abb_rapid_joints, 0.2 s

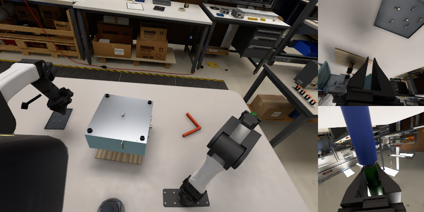R joints -48 4 139 -47 90 0, 379 -650 900, 67 -74 -10, 74 67 0, 29. L joints -2 12 88 76 66 -82, 396 282 889, 6 -40 -91, 99 16 0, 14. Camera -126 -86 1497, 70 -11 -71, -4 -99 12
T_ROB_R: MoveAbsJ [-47.7,4.4,138.8,-47.4,90.1,0.2], vmax, fine, tool0;
T_ROB_R: g_MoveTo 29.2;
T_ROB_L: MoveAbsJ [-1.9,12.4,88.3,76.2,66.2,-82.1], vmax, fine, tool0;
T_ROB_L: g_MoveTo 14.0;

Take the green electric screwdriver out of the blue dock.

T_ROB_R: g_MoveTo 19.2;
T_ROB_L: MoveAbsJ [-2.6,20.3,82.5,74.7,71.5,-81.7], vmax, fine, tool0;
T_ROB_L: g_MoveTo 13.9;
